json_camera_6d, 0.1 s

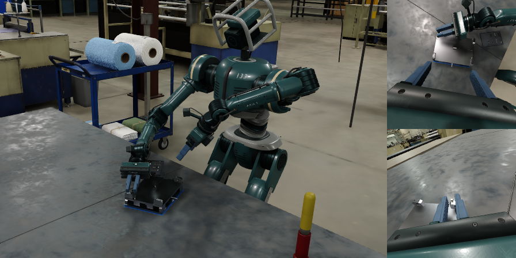R -232 223 1538, -5 63 -77, -100 -2 5, 17. L -27 81 1480, -54 69 49, 40 -30 87, 90. Base. Camera 816, 3 -94 -34
{"right": {"position": [-0.232, 0.223, 1.538], "rotation": [-0.012, -0.774, -0.634, -0.998, -0.024, 0.049], "gripper": 0.017}, "left": {"position": [-0.027, 0.081, 1.480], "rotation": [-0.745, -0.658, 0.111, 0.397, -0.304, 0.866], "gripper": 0.090}, "base": [0.000, 0.000, 0.000]}

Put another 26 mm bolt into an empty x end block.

{"right": {"position": [-0.232, 0.218, 1.539], "rotation": [-0.013, -0.774, -0.634, -0.998, -0.025, 0.050], "gripper": 0.017}, "left": {"position": [-0.027, 0.081, 1.480], "rotation": [-0.745, -0.658, 0.111, 0.397, -0.304, 0.866], "gripper": 0.090}, "base": [0.000, 0.000, 0.000]}
